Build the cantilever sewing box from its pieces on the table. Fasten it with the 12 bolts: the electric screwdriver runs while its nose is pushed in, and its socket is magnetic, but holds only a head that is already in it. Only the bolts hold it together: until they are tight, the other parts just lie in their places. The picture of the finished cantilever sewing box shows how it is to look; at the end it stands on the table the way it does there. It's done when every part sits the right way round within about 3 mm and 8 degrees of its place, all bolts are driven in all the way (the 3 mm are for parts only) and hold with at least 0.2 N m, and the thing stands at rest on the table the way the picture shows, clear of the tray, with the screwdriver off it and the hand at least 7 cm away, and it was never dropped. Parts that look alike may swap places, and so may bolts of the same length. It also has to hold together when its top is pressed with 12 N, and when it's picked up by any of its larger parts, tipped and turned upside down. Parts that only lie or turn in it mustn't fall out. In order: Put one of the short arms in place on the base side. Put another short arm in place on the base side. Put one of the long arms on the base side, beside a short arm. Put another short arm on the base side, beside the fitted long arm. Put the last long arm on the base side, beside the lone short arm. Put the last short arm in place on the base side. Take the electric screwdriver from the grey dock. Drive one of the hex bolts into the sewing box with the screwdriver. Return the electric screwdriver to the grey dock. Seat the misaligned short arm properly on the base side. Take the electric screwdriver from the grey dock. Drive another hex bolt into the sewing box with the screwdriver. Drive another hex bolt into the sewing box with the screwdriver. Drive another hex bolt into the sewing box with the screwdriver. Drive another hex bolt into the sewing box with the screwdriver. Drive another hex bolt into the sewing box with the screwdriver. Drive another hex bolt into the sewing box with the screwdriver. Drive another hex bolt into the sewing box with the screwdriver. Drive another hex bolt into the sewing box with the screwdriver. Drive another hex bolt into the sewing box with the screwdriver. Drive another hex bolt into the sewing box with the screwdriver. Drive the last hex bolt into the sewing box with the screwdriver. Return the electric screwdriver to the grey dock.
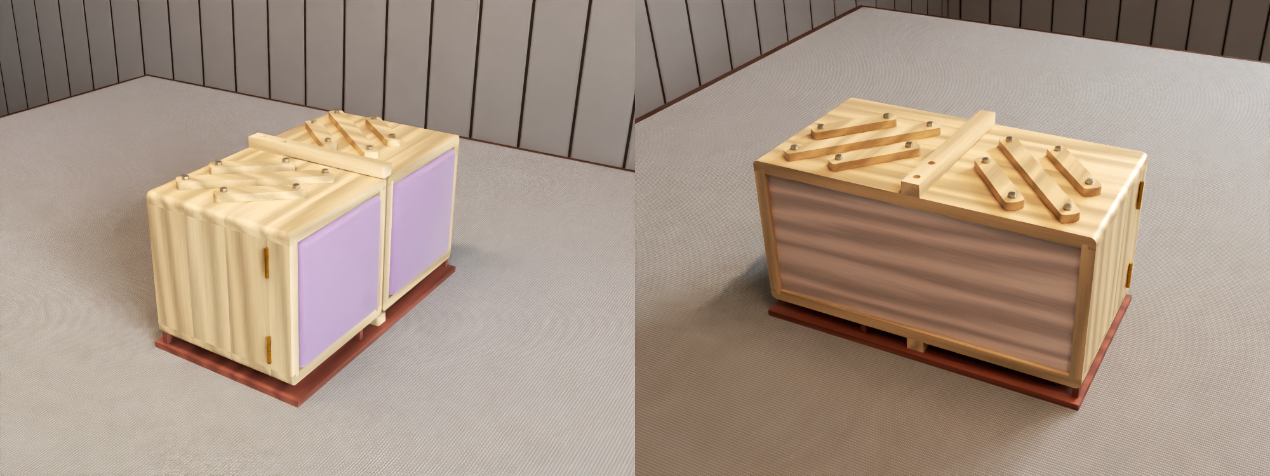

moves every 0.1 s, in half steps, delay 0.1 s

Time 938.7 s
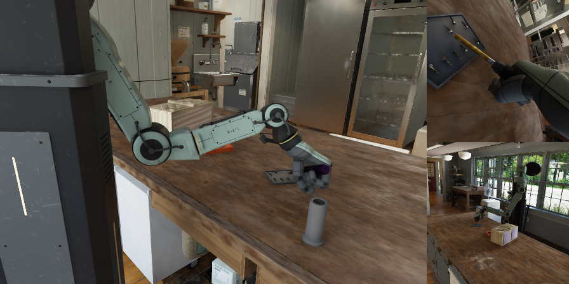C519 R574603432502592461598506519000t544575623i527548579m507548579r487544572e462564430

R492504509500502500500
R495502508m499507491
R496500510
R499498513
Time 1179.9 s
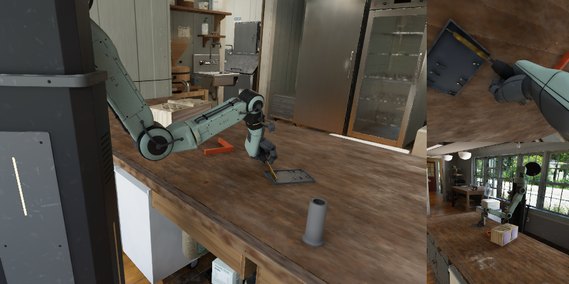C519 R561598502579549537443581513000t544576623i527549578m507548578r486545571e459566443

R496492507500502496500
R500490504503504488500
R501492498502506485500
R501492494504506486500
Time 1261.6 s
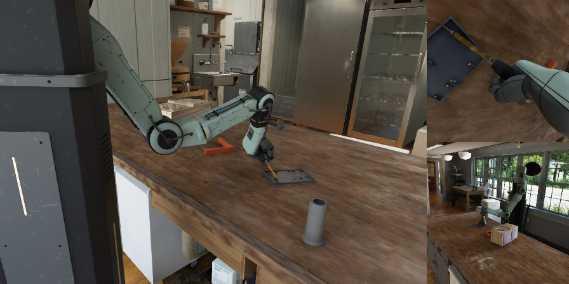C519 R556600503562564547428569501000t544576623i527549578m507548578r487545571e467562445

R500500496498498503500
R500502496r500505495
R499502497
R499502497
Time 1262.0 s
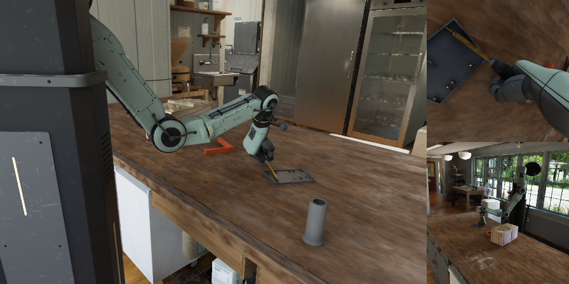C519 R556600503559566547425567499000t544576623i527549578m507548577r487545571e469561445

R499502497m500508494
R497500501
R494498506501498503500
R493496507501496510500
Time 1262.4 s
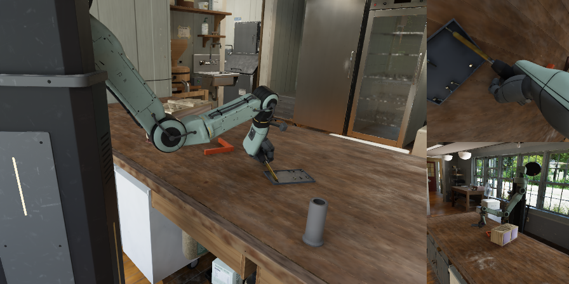C519 R556601503559566546425567499000t544576623i527549578m507548578r487545571e469561446

R492496505498494515500
R496500500497494517500m499508494
R496502495498494515500r500506495
R499498494499496509500
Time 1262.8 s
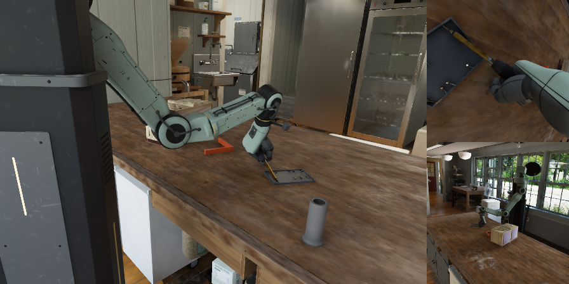C519 R554601504551572548420560495000t544576623i527549578m507548578r487545570e473558447

R500498496500498504500
R502500497
R501502498
R501502498
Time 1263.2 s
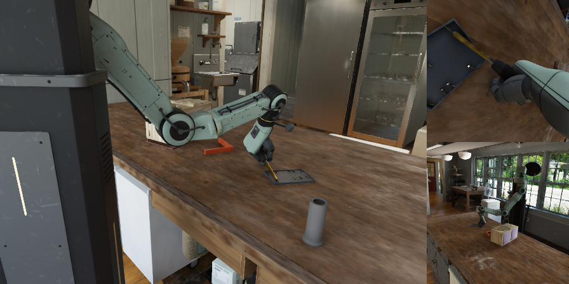C519 R554601503547574548418556493000t544576623i527549578m507548578r487545570e475556447

hold
R499500497m500508494
R499496497r499506495
R498494499t499503498
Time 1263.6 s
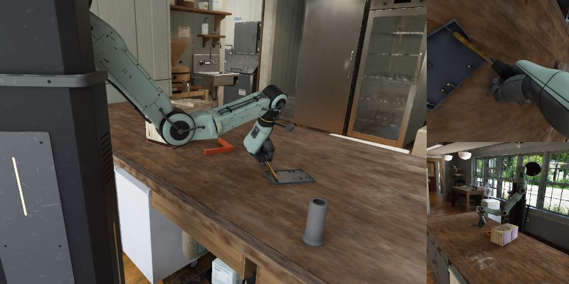C519 R554602503547574548418556493000t544576623i527549578m507548578r487545571e475556447

R497492501t499502498
R495492504t499502499
R496490507
R496490510
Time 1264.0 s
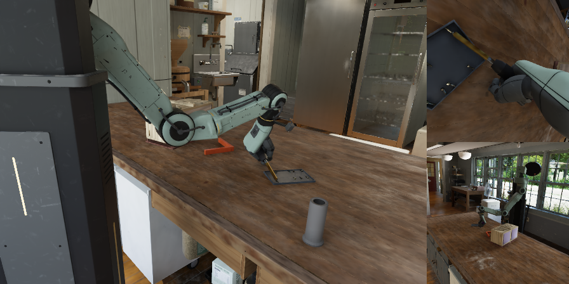C519 R554600503547574549418556494000t544576623i527549578m507548578r487545571e475557447

R497490508
R496490507
R496492507
hold
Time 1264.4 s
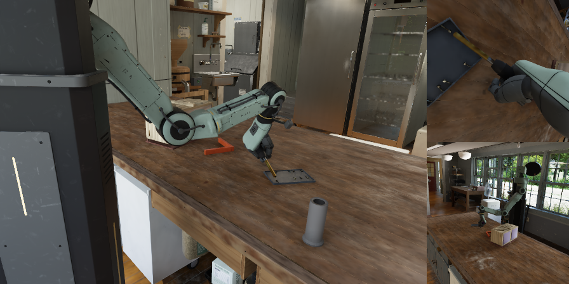C519 R553599505547574549418556494000t544576623i527549578m507548578r487545571e475556448

hold
R500498500
hold
hold
Rm501508494
hold
hold
Rm500508494
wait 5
Rm499508494r499506496
hold
hold
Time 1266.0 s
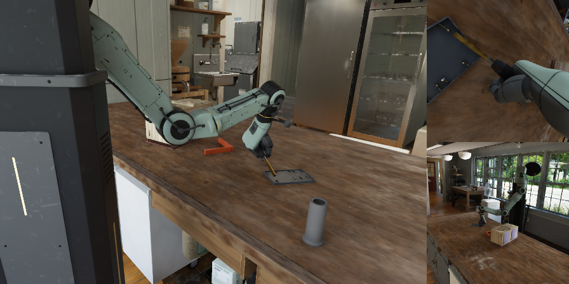C519 R553598505547574549418556494000t544576623i527549578m507548578r486545571e475556448

hold
hold
hold
Rr500505495
hold
hold
Rm500508494
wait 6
Rm501508494
hold
hold
hold
hold
hold
Rm499507493
R502488497504502500500
R507476493514504504500
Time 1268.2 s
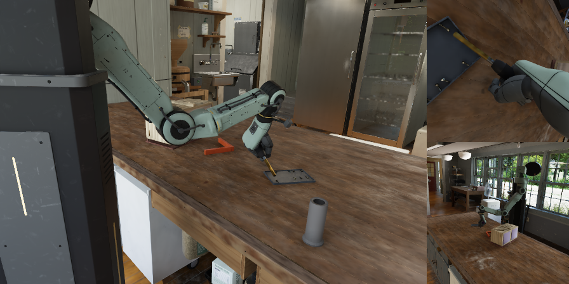C519 R553598505547574549418556494000t544576623i527549578m507548578r487545571e475556448

R512466489522508507500
R517460485529510506500m500508494
R519458481532510506500
R519458477532512506500
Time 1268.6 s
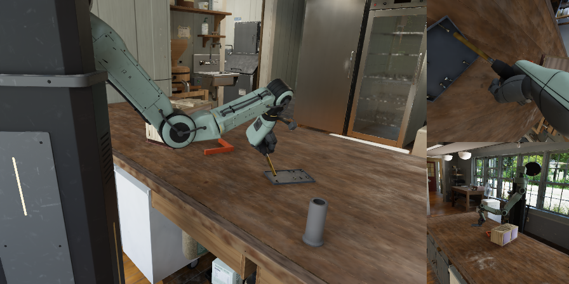C519 R556590503548565559416553510000t544576623i527549578m507548577r487545571e476557444

R520460475532512506500
R520462472532512506500
R519464469532512506500
R520466468531514503500
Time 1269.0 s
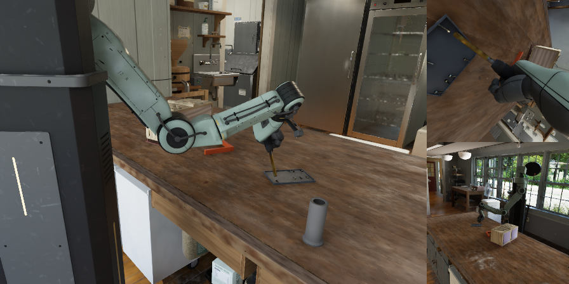C519 R561581498552552568416544530000t544576623i527549578m507548578r487545571e477558436

R519466465531514503500
R516468463531514503500
R515472460529514502500
R515474460529516502500
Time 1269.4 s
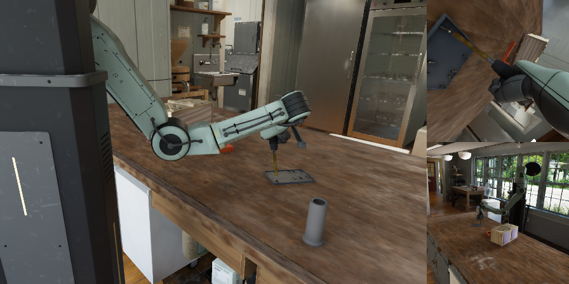C519 R565573490559536573419532549000t544576623i527549578m507548578r487545571e475560429

R515474457531516503500
R513478456532516501500
R512482454531516500500
R511486453529516499500
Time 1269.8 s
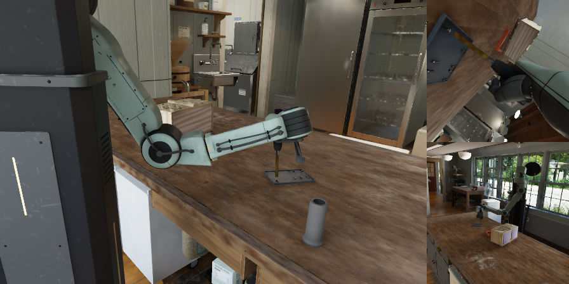C519 R569567481567519572426517565000t544576623i527549578m507548578r487545571e471563422

R507488459526514500500
R503492469521512501500
R503496480512508500500
R500498493504502500500
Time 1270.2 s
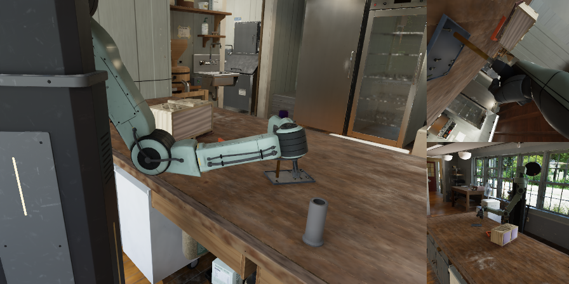C519 R571565472574507567433505574000t544576623i527549578m507548578r487545571e466566419

hold
hold
R500498500
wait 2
Rr499506496
Rm500508495
hold
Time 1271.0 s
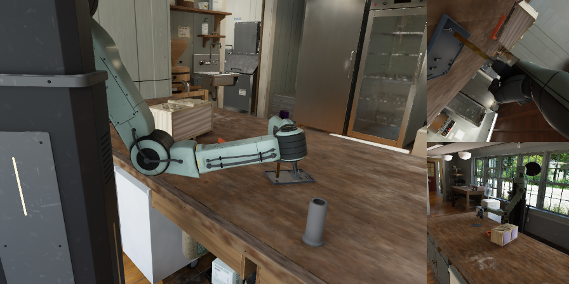C519 R571565472574505567433504574000t544576623i527549578m507548578r487545571e465566418

hold
hold
hold
Rm500508494
hold
Rr500505495
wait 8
Rm500507493
hold
hold
hold
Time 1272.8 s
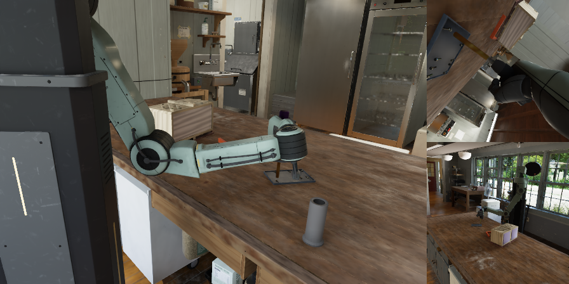C519 R571565472574505567433504574000t544576623i527549578m507548577r487545570e465566418

Rm500508494
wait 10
R500500500
R498504499
R498506499
R498508499
R500508500
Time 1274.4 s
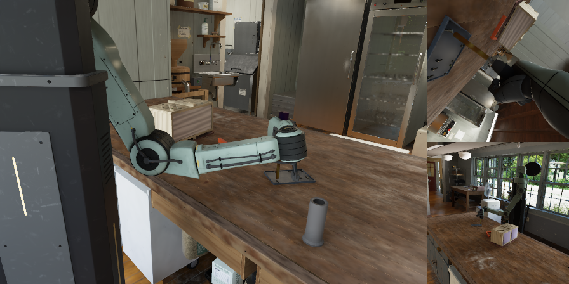C519 R571566472574505567433504574000t544576623i527549578m507548577r487545571e465566418

R500506500501500503500
R498504499
R498502499r499506496
R500502500m500508495
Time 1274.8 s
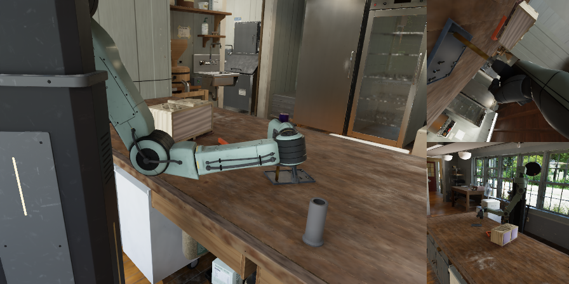C519 R571567472574505567433503574000t544576623i527549578m507548577r487545571e465566418

hold
hold
Rm500508494
hold
hold
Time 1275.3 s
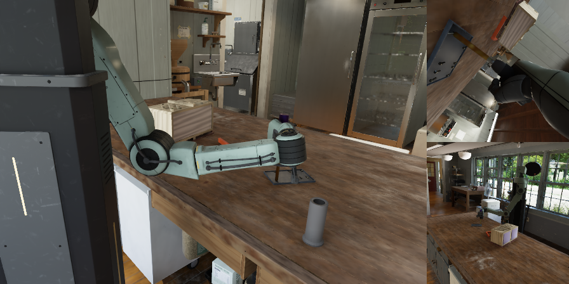C519 R571567472574506567433503574000t544576623i527549578m507548578r486545571e465566418

hold
hold
Rr500505495
hold
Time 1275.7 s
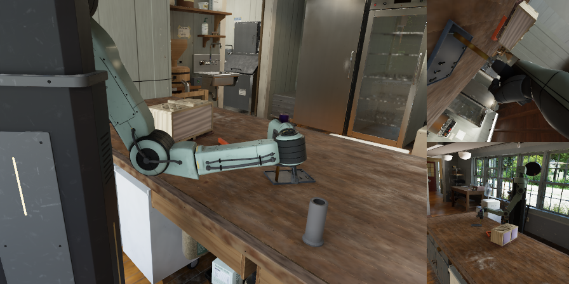C519 R571567472574506567433503574000t544576623i527549578m507548578r486545571e465566418

hold
hold
hold
hold
hold
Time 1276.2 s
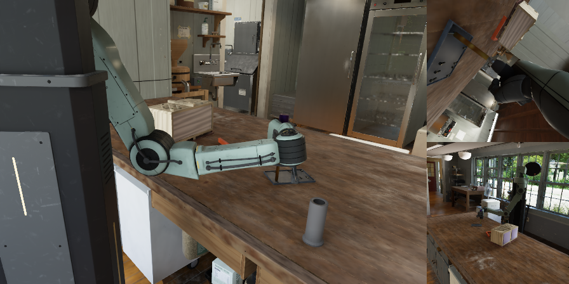C519 R571567472574506567433503574000t544576623i527549578m507548578r487545571e465566418

hold
hold
hold
R500500500500504500500
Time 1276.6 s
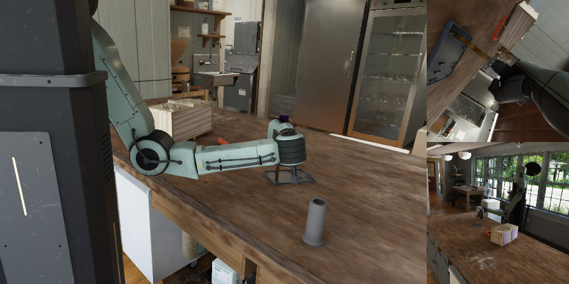C519 R571567472574506567433503574000t544576623i527549578m507548578r487545571e465566418

R500500500500512500500m500507493
R500500500500518500500
R499500497501520498500
R500500493501520498500i501507493
